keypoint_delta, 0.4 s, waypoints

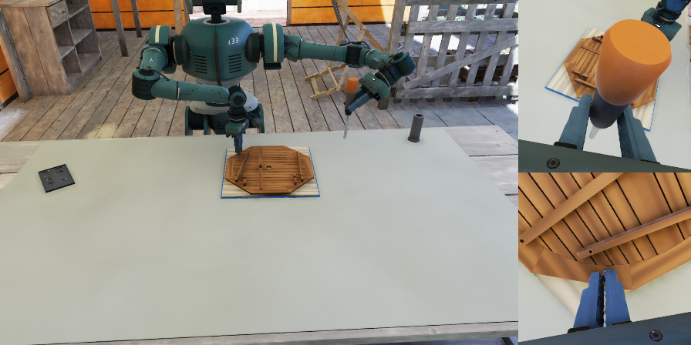R -87 746 1283, 0 100 0, -34 0 -94, 5. L 292 547 1219, -79 60 -16, -21 -1 98, 29. Base. Camera 793, -1 55 83, 100 1 0

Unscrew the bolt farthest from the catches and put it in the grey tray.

R500500500505500513495500487 L500499500506501472494500529 B500500500
